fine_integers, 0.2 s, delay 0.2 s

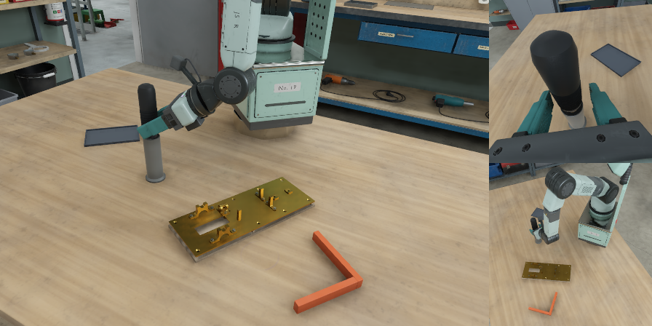R 358 208 142, 74 -42 -52, -49 -87 2, 58. Camera 401 960 506, -28 -80 -53, -95 31 4
35830,20832,14248,24575,-6314,13653,5838

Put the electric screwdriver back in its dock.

33017,22381,15924,24581,-6324,13644,5838
